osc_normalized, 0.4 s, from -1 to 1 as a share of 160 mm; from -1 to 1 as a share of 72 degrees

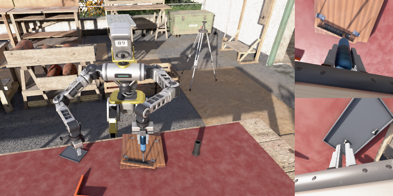R 499 -251 32, 0 0 -100, -85 -53 0, 10. L 562 145 190, -1 1 -100, -2 100 1, 32. Base. Camera 1407 168 1005, -85 0 -53, 0 100 0

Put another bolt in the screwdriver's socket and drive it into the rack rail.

[0.001, 0.006, -0.001, -0.001, -0.001, -0.442, 0.82, 0.000, 0.000, 0.000, 0.000, 0.000, 0.000, 0.59, 0.000, 0.000, 0.000]
